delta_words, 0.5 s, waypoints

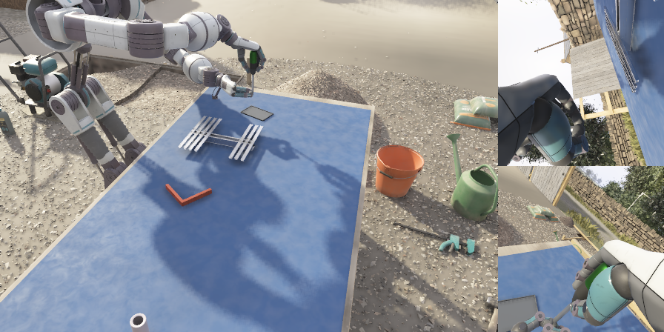R 28 679 1694, 19 98 1, 96 -19 19, 20, tips 22 37 153, 34 76 154, 10 79 154. L 34 807 1690, 98 18 -4, -1 27 96, 0, tips 24 -49 134, 28 -64 135, 9 -55 84. Base. Camera 968, 1 59 81, 100 -2 0

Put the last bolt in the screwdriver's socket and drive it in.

R left 2 near 2 tipaway 1 ccw 18 close 15t501528490i498489496m499485493 L up 1 tipaway 0 open 1t501497498i500502498m500500501
